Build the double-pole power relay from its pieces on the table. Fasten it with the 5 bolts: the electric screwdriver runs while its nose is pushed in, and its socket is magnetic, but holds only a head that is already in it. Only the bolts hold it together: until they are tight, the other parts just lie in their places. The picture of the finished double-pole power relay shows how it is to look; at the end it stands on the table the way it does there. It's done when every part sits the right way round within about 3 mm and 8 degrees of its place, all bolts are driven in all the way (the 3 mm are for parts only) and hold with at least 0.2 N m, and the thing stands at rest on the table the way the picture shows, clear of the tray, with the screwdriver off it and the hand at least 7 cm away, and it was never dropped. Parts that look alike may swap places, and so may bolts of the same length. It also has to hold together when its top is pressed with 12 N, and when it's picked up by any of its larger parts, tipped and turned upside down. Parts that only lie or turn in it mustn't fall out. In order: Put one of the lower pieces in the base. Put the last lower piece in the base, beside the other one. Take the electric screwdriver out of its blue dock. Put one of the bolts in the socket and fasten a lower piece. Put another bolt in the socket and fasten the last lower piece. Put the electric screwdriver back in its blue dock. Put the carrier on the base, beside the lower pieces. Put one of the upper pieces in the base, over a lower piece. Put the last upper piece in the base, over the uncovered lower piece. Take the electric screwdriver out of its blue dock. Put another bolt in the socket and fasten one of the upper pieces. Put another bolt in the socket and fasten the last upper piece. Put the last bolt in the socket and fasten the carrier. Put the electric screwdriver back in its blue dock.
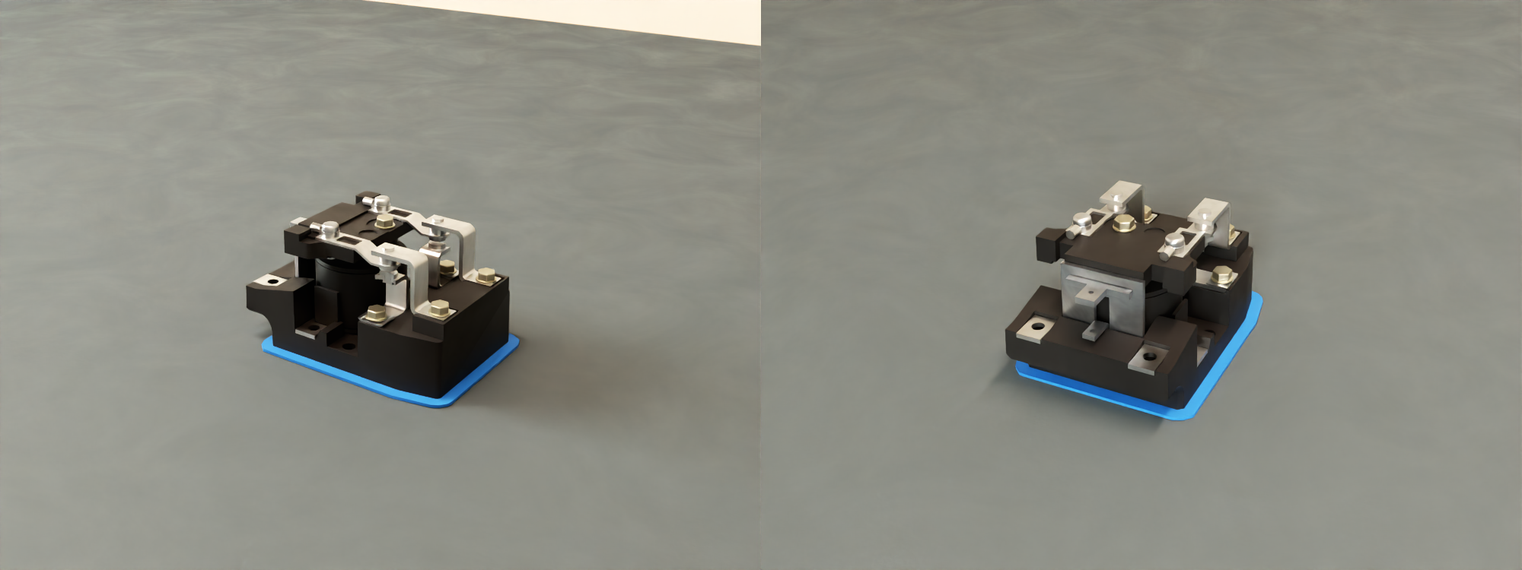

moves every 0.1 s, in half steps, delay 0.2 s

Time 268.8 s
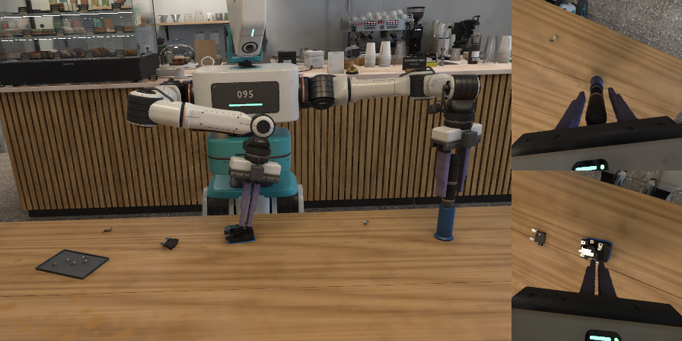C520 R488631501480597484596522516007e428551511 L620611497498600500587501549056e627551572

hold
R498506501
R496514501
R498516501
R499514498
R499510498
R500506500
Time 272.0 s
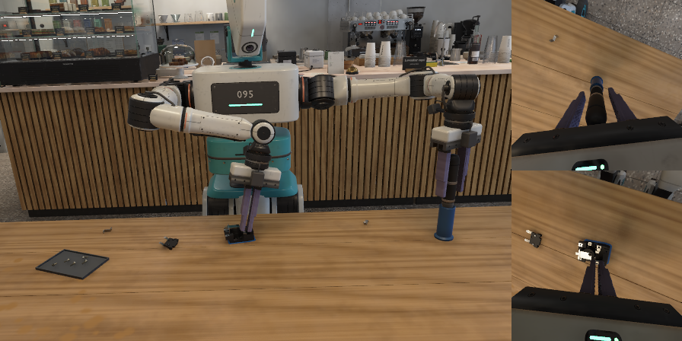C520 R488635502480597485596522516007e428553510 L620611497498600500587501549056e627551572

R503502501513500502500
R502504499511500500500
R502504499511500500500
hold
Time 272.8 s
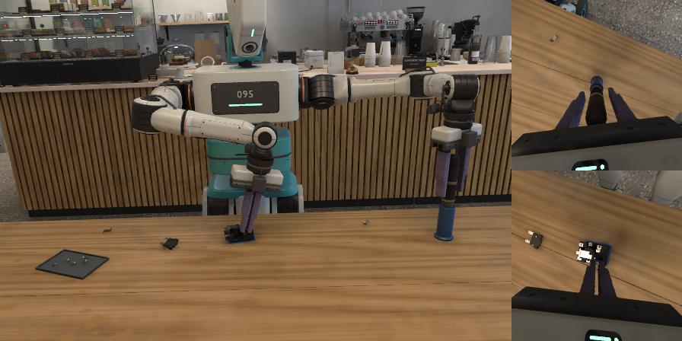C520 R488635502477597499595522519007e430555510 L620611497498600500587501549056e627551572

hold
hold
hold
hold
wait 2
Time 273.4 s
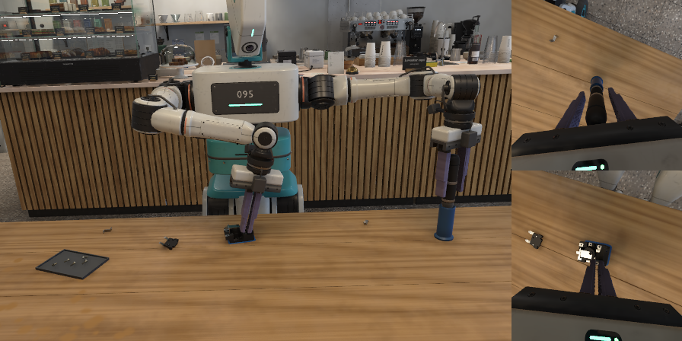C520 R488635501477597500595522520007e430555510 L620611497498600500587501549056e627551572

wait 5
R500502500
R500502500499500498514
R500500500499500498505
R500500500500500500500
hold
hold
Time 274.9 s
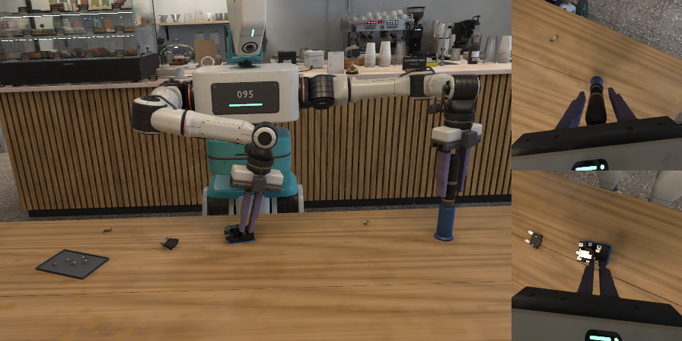C520 R488635502478597500596522520012e430555510 L620611497498600500587501549056e627551572

R501500497
R501500496
R499498496
R497498497
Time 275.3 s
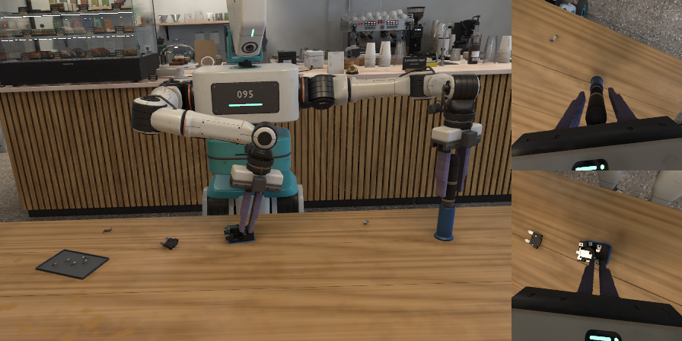C520 R488635501478597500596522519012e430555510 L620611497498600500587501549056e627551572

R497496497
R497496499
R498494501
R499490503
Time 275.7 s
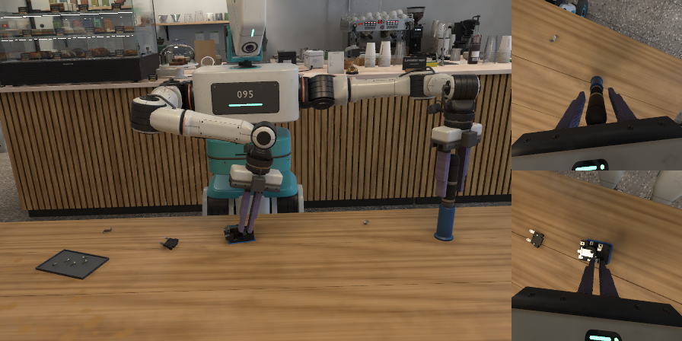C520 R487634500478597500596522519012e429555510 L620611497498600500587501549056e627551572

R501486502
R503482501
R504482501
R506484500
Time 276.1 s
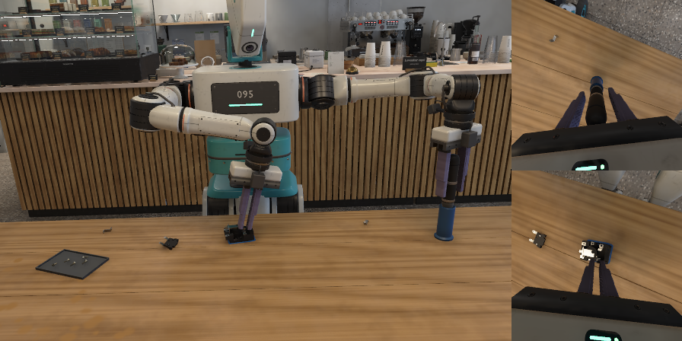C520 R487632501478597500596522519012e429554510 L620611497498600500587501549056e627551572

hold
hold
hold
hold
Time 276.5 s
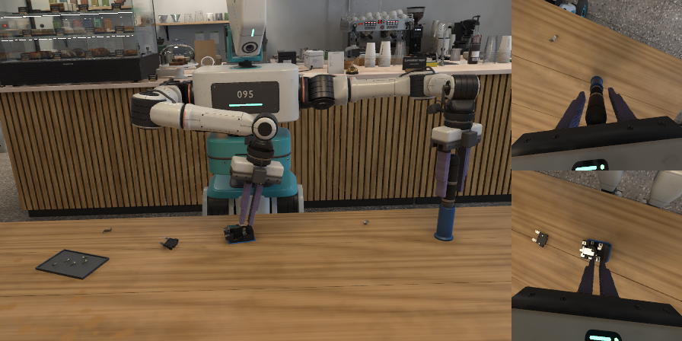C520 R488629501478597500596522519012e430552510 L620611497498600500587501549056e627551572

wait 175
R499492498
R497480499500500500503
R483474493499504498500
R462474488497508499500
R439486483497514497500 L498500501
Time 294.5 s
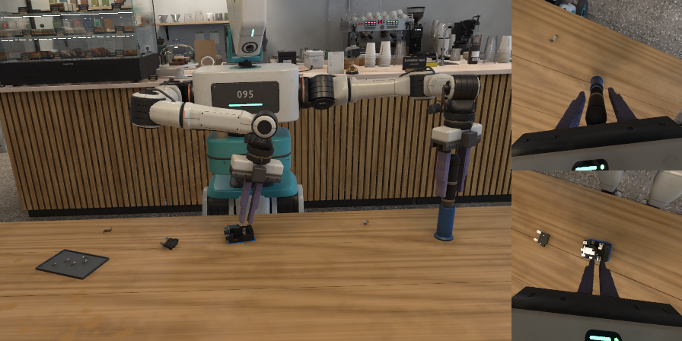C520 R488627501478597500596522519012e429551511 L620611497498600500587501549056e627551572

R422502479496520495494
R411510476496522495500
R407508476496522495500
R407506478496522495504
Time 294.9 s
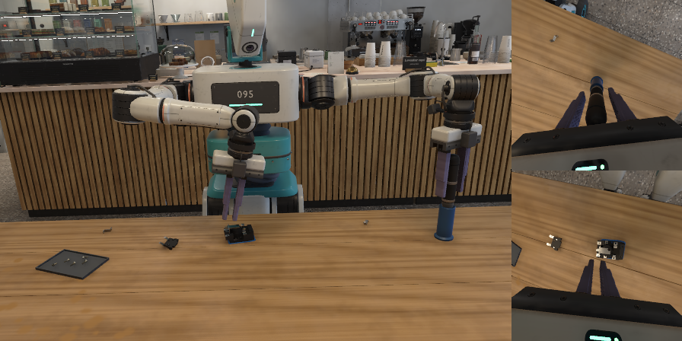C520 R475624497480598499598520509015e416549512 L620611498498600500587501549056e627551572

R407508478498524494514
R407510476498524494500
R405510476497522497500
R405510476497522497491
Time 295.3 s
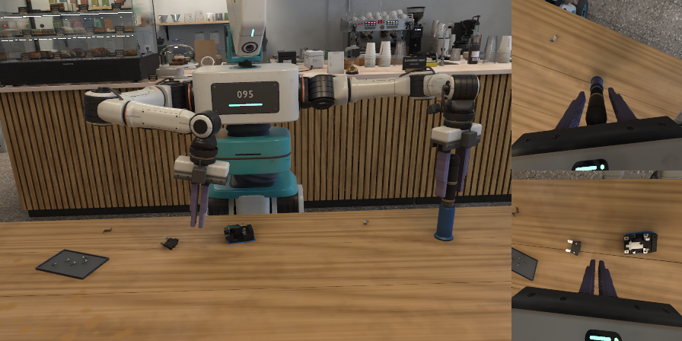C520 R455626492485599500598515491008e395551519 L620611498498600500587501549056e627551572

R406510474498522494500
R408508473498522494500e448500544
R408506475497524497500
R407508476497524497500
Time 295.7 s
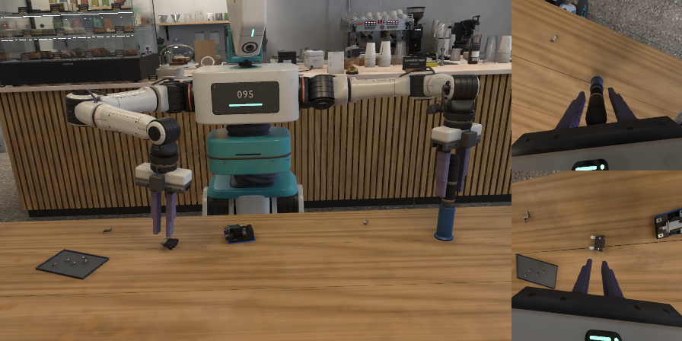C520 R433628486489599500596510473023e380553529 L620611498498600500587501549056e627551572

R405512476498522494500
R405510476498522494500
R405508478499522496500
R405508476499522496500
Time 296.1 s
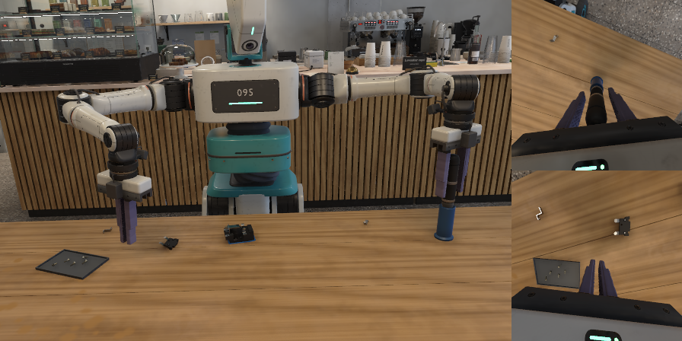C520 R412630481494600500590506456009e370554539 L620611498498600500587501549056e627550572

R406510474498524494500
R414510477499522496500
R426508482499518498500
R446506485499512498500
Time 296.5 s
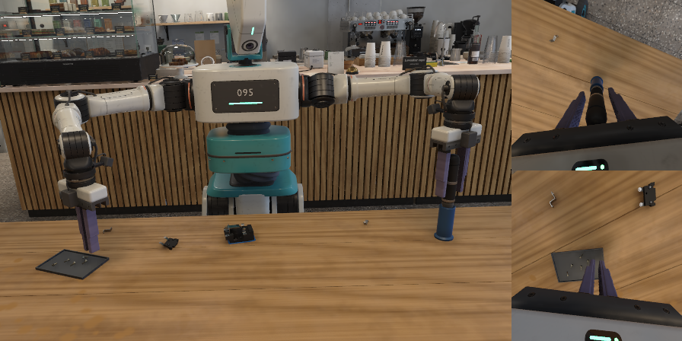C520 R391632476498600500581502441009e366555545 L620611498498600500587501549056e627550572

R466504489499508498500
R483502493
hold
hold
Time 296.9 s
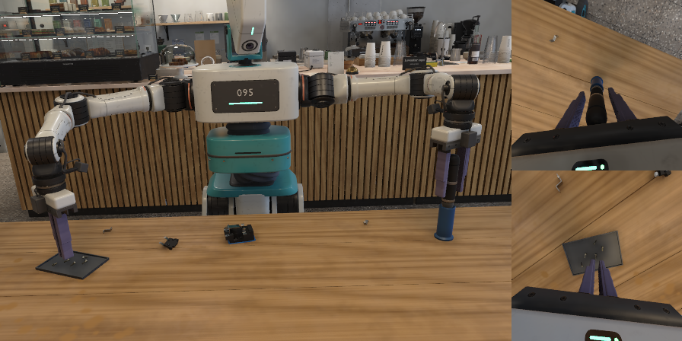C520 R378634472501600500574500433009e365557545 L620611498498600500587501549056e627550572

R500500500
hold
hold
hold
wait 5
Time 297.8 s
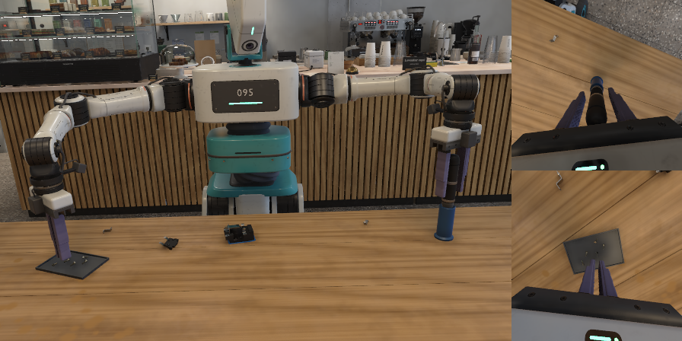C520 R378634472500600500574500433009e365557545 L620611498498600500587501549056e627550572

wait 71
L500500500500500500460
R501506502 L500500500500500500460
R503514503500496500500 L499500498500500500460
R501522504500492500500
R501528504500490500500 L499500498500500500460
R502526506500490500500 L499500498500500500490
R501520504 L499500498500500500490
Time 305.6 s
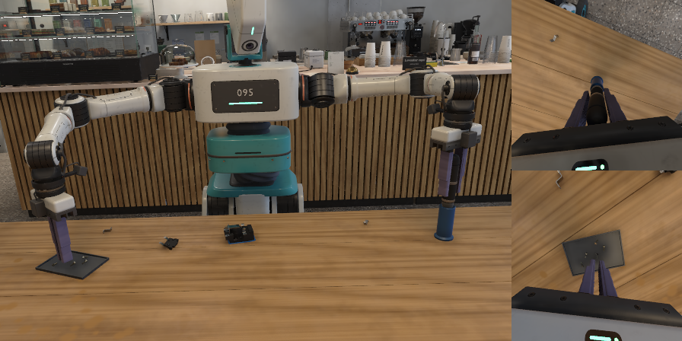C520 R378636473500600500576500435009e365558545 L620611497499600500587501549030e627550572

R501514502 L500500500500500500490
R500512500
R500508500
hold
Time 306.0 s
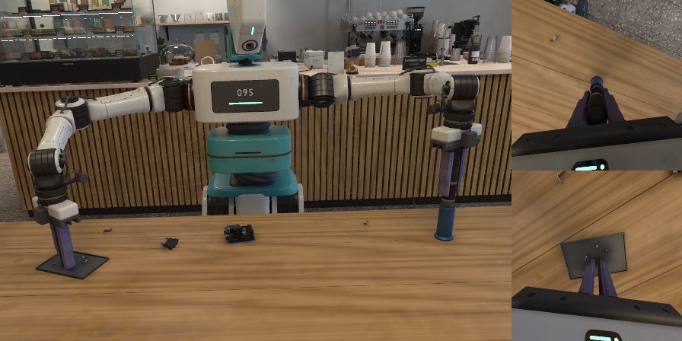C520 R378641474500600500579500438009e365559546 L620611497499600501587501549030e627550571

R500504500500498500491
hold
R500504500500500500500
hold
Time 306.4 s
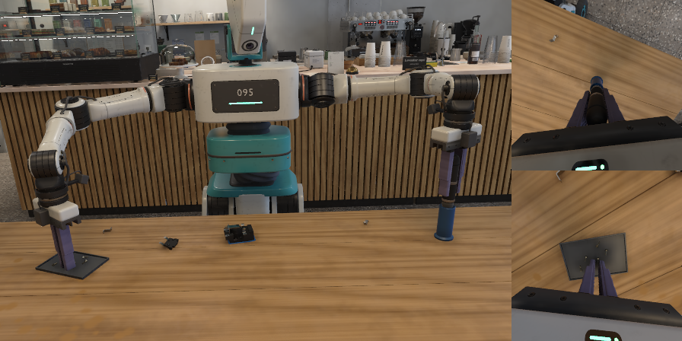C520 R378642473500600500579500439009e365559546 L620611497499600501587501549030e627550571

hold
hold
hold
hold
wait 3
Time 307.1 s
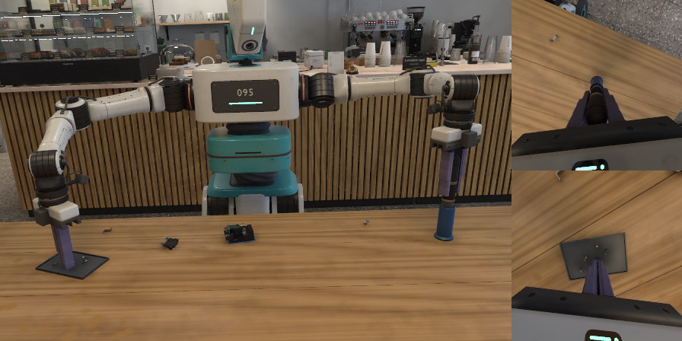C520 R378642473500600500579500439001e365559546 L620611497499600501587501549030e627550571

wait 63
R501498502 L499490498
R501490502 L499478498
R507478502501502497500 L499454498
R514468504502502493500 L501432497
R530474506506506487500 L501420497
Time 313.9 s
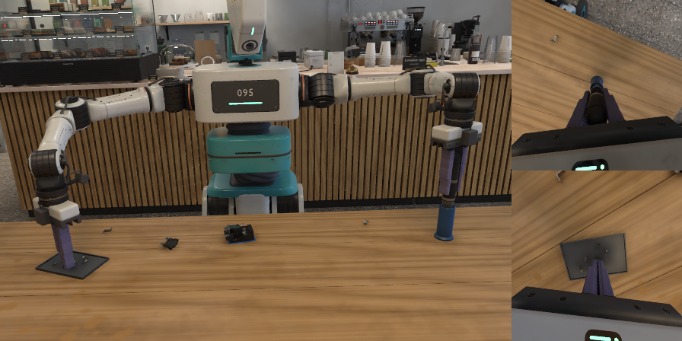C520 R378641474500600500579500439001e365559546 L620609497499600501587501549030e627549571

R546486509508508480500 L500416500
R562494512510510473500 L489422500
R573496515512514468500 L472430499
R579496519516514467500 L444456498
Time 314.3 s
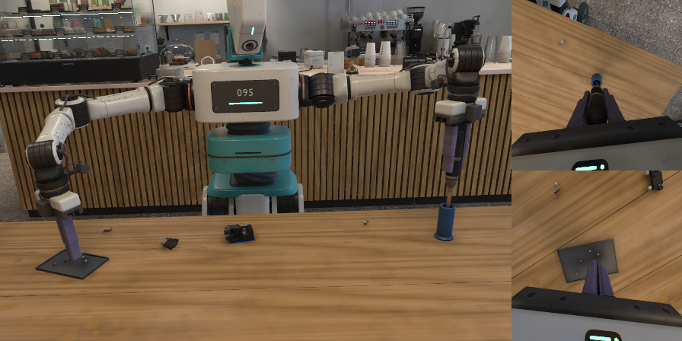C520 R385636475509599503576495436001e365558546 L621593497498600501587501549030e626546569

R581494520518514466500 L417482500e494482489
R584492521518514466500 L402494499
R584492521518514466500 L397494496
R584492521520512465500 L397496496
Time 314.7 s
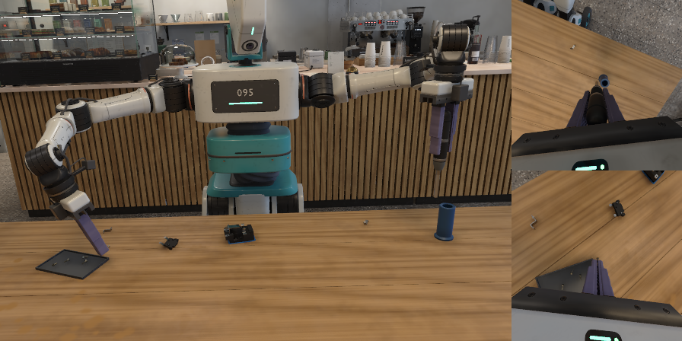C520 R402634479534593512566485427001e367561544 L609583497499600501587500549030e624541565

R583490519520512465500e508518493 L399496495e483474470
R581490520522512465500 L401498497
R579488521522510467500 L399500497
R579490521522510467500 L397500498e471468459
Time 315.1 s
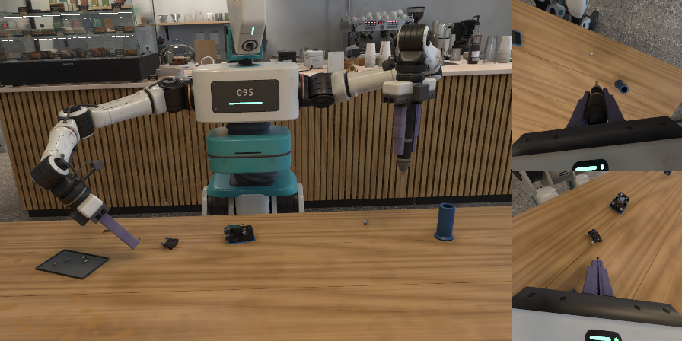C520 R422632483558579520554481418001e368565542 L586582496499600501587500549030e621536558

R579490519522510467500 L399498497
R577488520523508469500 L401496495
R579486519525508468500 L401498495
R577488520525508468500 L401500495e452468453
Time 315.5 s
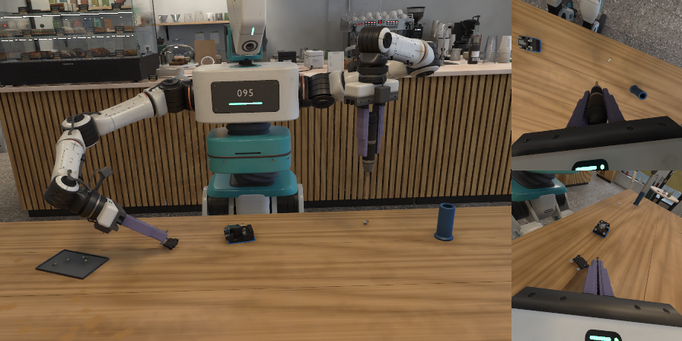C520 R439630488578557526542483411001e371572541 L564582496499600501587500549030e614529549

R571492520524506470500 L401502497
R560492515520504474500 L401502497
R553492511519502476500 L401500497e435474455
R544492510515502482500 L398498500
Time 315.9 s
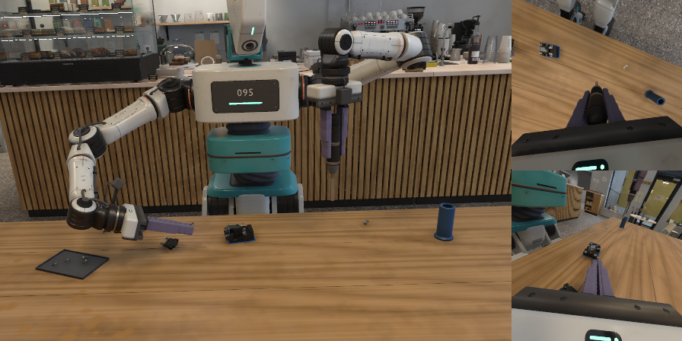C520 R456627492590531530535492407001e376581539 L542582495499600501587500549030e603522537

R535492509512502485500 L398498500
R526494508509502488500 L400500499e424482465
R517496505506500494500e507504495 L401498497
R510498503503500497500 L403496496
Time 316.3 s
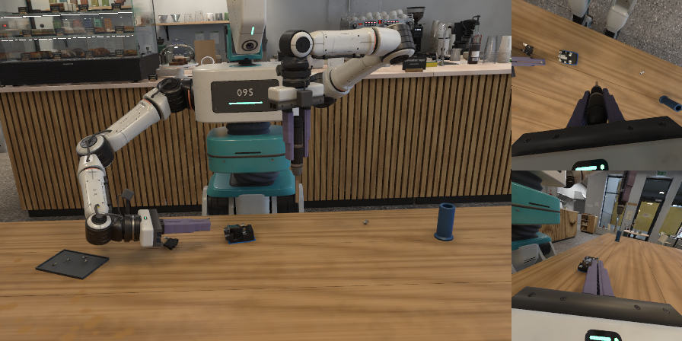C520 R467625494594514532532498405001e380587538 L519582495499600501587500549030e587518527

L401496495
L401498495
L401498497
L405498495e413498493
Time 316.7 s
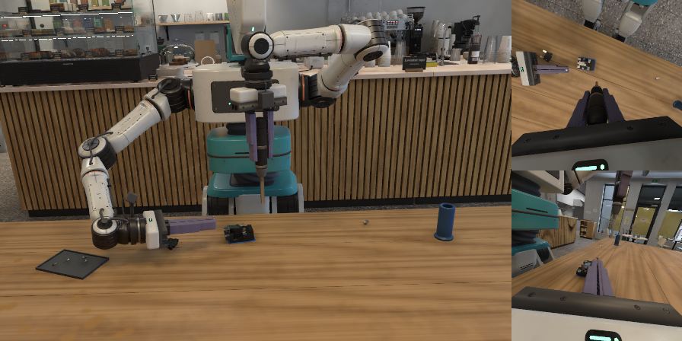C520 R469624495594509532532500405001e381588538 L497582494499600501587500549030e567515520

L409500496
L429506497
L451514500
L474518499
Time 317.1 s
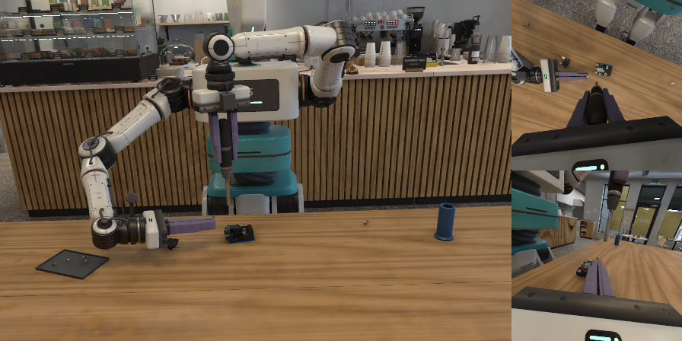C520 R469624495594510532532500405001e382588538 L476582493499600502587500549030e546516518

L490522497
L499514498
L500504500
hold
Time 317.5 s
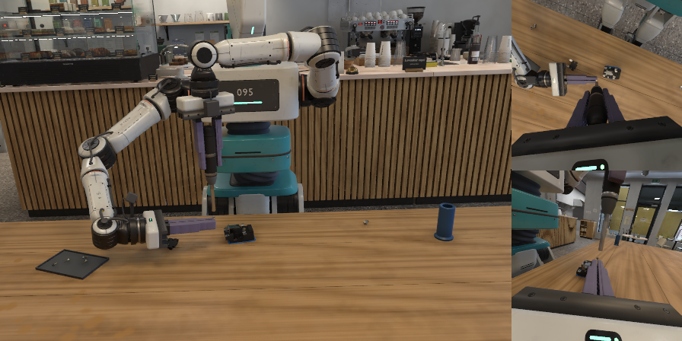C520 R469624495594510532532500405001e382588538 L468587493499600501587501549030e540518517

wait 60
L500500500
L497506503
L497510503
L497508503
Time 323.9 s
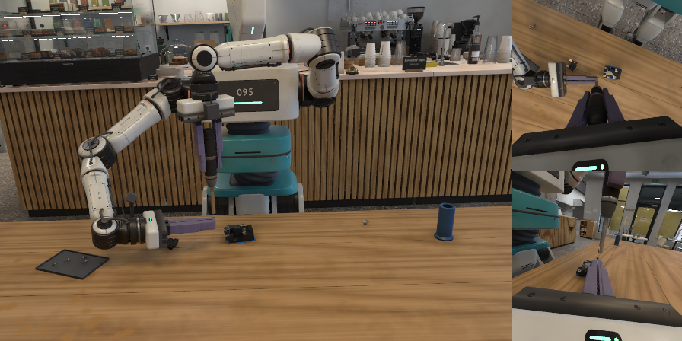C520 R469624495594510532532500405001e382588538 L468588493498600501587501549030e540519517

L499506503
L501504502
L500502500
L500500500
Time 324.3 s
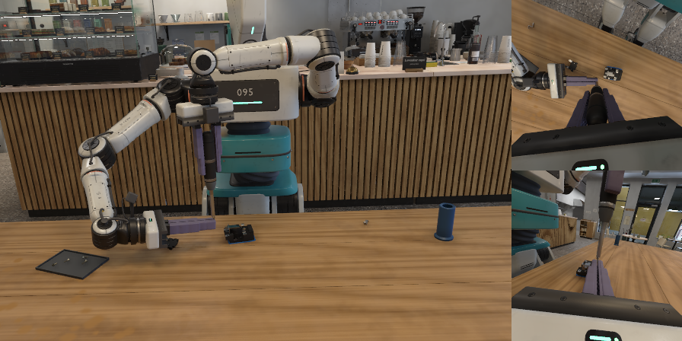C520 R469624495594510532532500405001e382588538 L468590494498600501587501548030e539519517

hold
hold
R500498500
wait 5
L499500498
hold
L504500499
